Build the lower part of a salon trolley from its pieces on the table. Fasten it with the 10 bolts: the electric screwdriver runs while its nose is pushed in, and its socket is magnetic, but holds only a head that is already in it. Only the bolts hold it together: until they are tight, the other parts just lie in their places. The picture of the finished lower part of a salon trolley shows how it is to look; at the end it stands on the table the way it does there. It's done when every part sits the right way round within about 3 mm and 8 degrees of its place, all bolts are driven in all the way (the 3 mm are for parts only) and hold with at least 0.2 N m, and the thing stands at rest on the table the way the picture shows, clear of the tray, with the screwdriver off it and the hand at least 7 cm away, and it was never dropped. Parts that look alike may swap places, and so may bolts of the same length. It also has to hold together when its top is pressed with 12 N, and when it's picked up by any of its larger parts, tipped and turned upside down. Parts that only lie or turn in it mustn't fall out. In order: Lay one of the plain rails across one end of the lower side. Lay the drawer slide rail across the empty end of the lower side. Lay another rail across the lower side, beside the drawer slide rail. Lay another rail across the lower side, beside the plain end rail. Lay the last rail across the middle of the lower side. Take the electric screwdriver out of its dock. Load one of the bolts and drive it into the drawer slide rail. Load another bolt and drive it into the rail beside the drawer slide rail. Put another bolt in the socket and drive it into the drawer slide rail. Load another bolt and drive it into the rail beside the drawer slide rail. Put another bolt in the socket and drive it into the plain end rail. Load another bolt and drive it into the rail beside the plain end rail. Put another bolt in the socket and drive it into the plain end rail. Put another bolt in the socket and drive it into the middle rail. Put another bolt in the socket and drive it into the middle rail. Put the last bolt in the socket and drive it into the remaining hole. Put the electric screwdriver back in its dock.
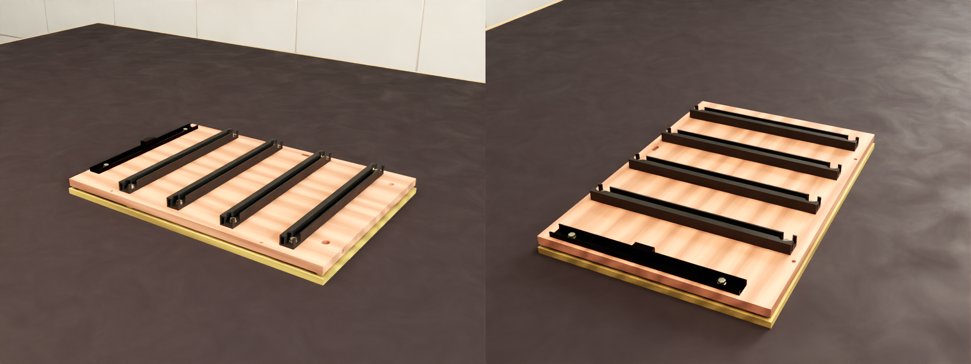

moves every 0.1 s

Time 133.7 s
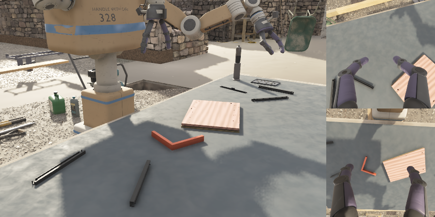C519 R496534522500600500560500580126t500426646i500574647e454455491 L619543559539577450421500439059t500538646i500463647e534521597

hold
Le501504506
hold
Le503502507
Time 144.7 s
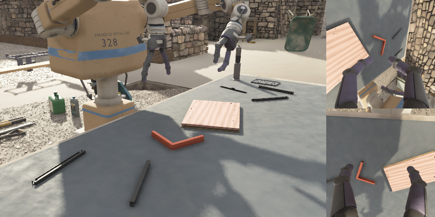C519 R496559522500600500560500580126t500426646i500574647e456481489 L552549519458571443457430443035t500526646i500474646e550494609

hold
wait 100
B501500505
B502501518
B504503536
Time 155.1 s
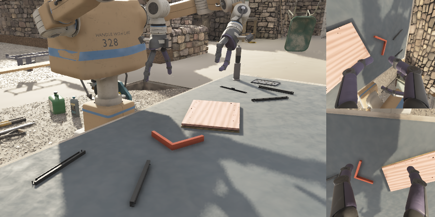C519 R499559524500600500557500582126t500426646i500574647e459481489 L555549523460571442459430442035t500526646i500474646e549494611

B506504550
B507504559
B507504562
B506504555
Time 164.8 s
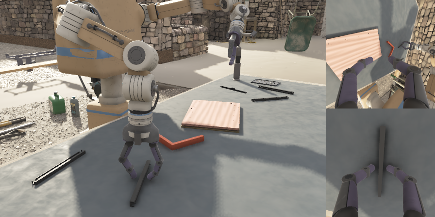C519 R488603420500600500599500486027t500478646i500522647e447510448 L570549551474571435473430434035t500526646i500474646e545494638

R500499502
hold
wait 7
R499499502
hold
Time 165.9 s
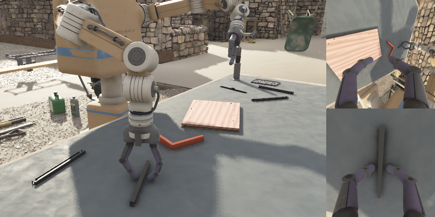C519 R488604420500600500599500486027t500478646i500522647e447510448 L570549551474571434473430434035t500526646i500474646e545493638

R499499502
R499499501t500505500i500495500
hold
Rt500505500i500494500
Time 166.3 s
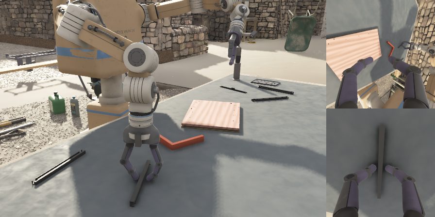C519 R488604420500600500599500486019t500482646i500518647e447510448 L570549551474571434473430434035t500526646i500474646e545493638

R499498502t500505500i500494500
Rt500505500i500494500
Rt500505500i500494500
Rt500505500i500494500
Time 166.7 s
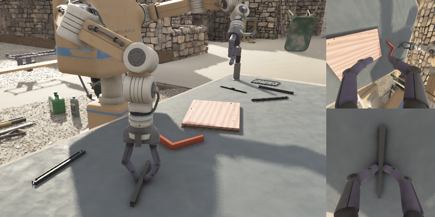C519 R488604420500600500599500486008t500487646i500512647e447510448 L570549551474571434473430434035t500526646i500474646e545493638

Rt500501500i500497500
R499499502t500511495i500483492
Rt500523487i500467479
Rt500532479i500456466
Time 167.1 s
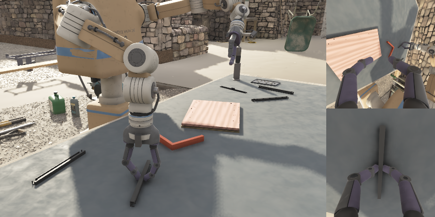C519 R488605420500600500599500486004t500489645i500510646e447510448 L570549551474571434473430434035t500526646i500474646e545494638

R499499502
R499499502
Rt500530481
R499500502
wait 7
R499499502
hold
hold
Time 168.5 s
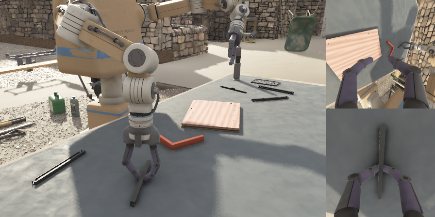C519 R488605420500600499599500486003t500490645i500510646e447510448 L570549551474571434473430434035t500526646i500474646e545494637

hold
hold
Re502531503
hold
hold
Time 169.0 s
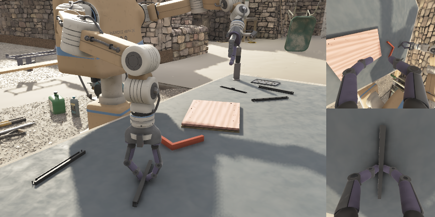C519 R489605420500600499599500485003t500490645i500510646e447517448 L570549551474571434473430434035t500526646i500474646e545494638

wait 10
Rt500529482
hold
hold
hold
hold
hold
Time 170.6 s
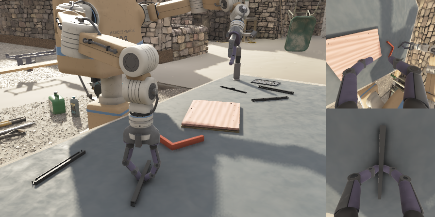C519 R488605420500600500599500486003t500490645i500510646e446518448 L570549551474571434473430434035t500526646i500474646e545494638

R498498501 L498504496
R498496502 L497510490
R499489501i500457467e503492500 L496514487
R499479501 L495515487
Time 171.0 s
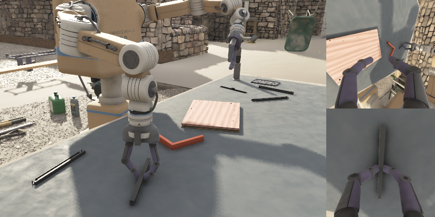C519 R488602420500600500599500486003t500490645i500510646e446517448 L569554546474571435473430434035t500526646i500474646e545496634

R501466506500499500500e500477498 L494516488
R504458512501497499500e500471499 L493515488
R509458521504493499500e504470502 L495509492499500500500
R517465529507489497500e510473505
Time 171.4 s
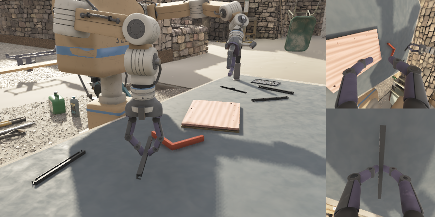C519 R491587426502600503600499493002t500490645i500510646e444505447 L567560541474571434473429434035t500526646i500474646e544499629

R521474536508486497500e513479506 L499502502
R526477541508485496500e515479508
R527483544508485495500e516484509 L498500502
R529484544508485494500
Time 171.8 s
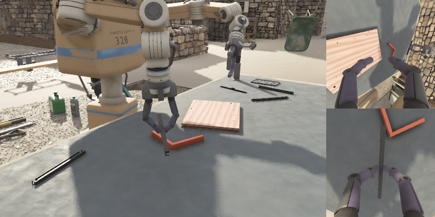C519 R503578442506599515599492514002t500490645i500510646e448497450 L568559541474571434473429435035t500526646i500474646e544500630

R528486544508485494500
R527489546508485493500
R528488548507485492500
R528486548507485492500
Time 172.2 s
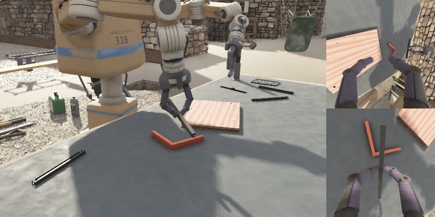C519 R515574462511596527592480534002t500490645i500510646e453496452 L568559541474571434473429434035t500526646i500474646e544500630

R528487548507485492500e519497511
R527490548507485491500
R526491547507486491500
R526490547507486490500
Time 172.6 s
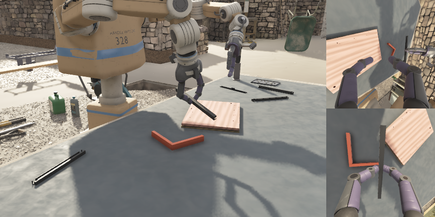C519 R527570482515591539580465550002t500490645i500509646e460495456 L568559541474571434473429435035t500526646i500474646e544500630

R526490546506486490500
R527491545506486489500
R526491545506487489500
R526490546506487488500
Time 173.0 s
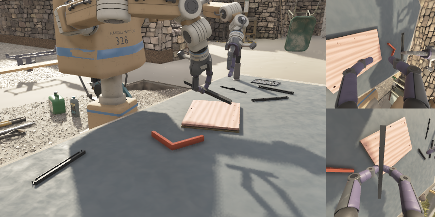C519 R537567499519585548564452560002t500490645i500509646e468497461 L568559541474571434473429434035t500526646i500474646e544500630

R525490546506488488500
R526491546505488488500
R527493548505488487500
R526495547505489487500
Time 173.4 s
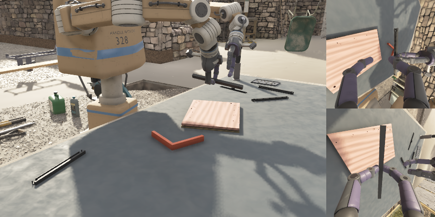C519 R551563521524577560540436566002t500490645i500509646e476500469 L568559541474571434473429435035t500526646i500474646e544500630

R522499542504490488500
R517503534503492490500
R511506525502496493500i500457466
R506507516501499497500
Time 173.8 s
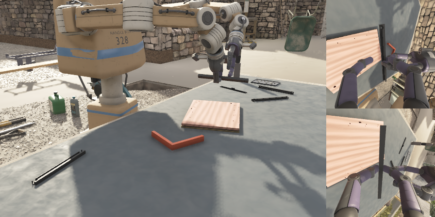C519 R557564534526571565526430566002t500490645i500509646e482504477 L568559542474571434473429435035t500526646i500474646e544500630

R502505509
hold
hold
hold
